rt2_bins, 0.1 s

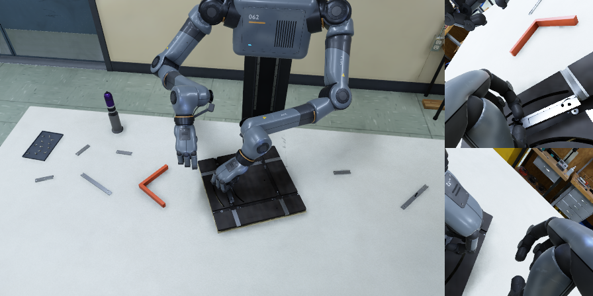R 570 -229 144, 1 0 -100, 99 16 1, 9, tips 17 28 107, 26 65 109, 6 44 75, -13 40 67. L 577 -113 44, 0 0 -100, -52 85 0, 1, tips 17 -32 108, 25 -56 109, 6 -44 71, -13 -40 63. Base. Camera 1376 -25 1087, -68 -9 -73, -12 99 0

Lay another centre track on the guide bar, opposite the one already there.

0 128 128 128 128 128 128 230 128 128 128 128 128 128 128 128 128 128 128 128 128 128 128 128 128 128 255 128 128 128 128 128 128 128 128 128 128 128 128 128 128 128
